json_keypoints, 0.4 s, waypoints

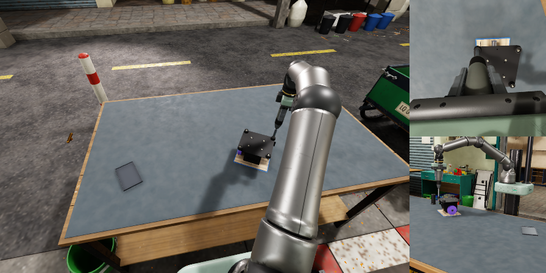R 632 -340 268, 1 0 -100, -87 50 -1, 35. Base. Camera 11 136 841, 69 -13 -71, -18 -98 0
{"arm": {"points": [630.8, -340.4, 388.2, 655.8, -354.1, 268.4, 607.9, -326.5, 268.0]}, "base": [0.0, 0.0, 0.000]}

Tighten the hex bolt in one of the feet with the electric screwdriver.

{"arm": {"points": [631.2, -340.8, 380.6, 651.5, -351.8, 260.6, 611.7, -328.9, 260.6]}}
